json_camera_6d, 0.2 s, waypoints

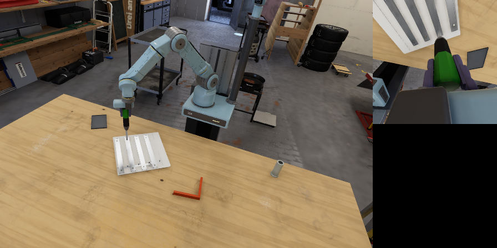R -323 -55 1261, -12 80 58, -97 2 -23, 33. Base. Camera 1691, 12 -80 -58
{"arm": {"position": [-0.323, -0.055, 1.261], "rotation": [0.197, 0.594, -0.780, -0.973, 0.023, -0.228], "gripper": 0.033}, "base": [0.000, 0.000, 0.000]}

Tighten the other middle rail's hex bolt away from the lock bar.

{"arm": {"position": [-0.324, -0.052, 1.264], "rotation": [0.193, 0.595, -0.780, -0.974, 0.018, -0.227], "gripper": 0.000}, "base": [0.000, 0.000, 0.000]}
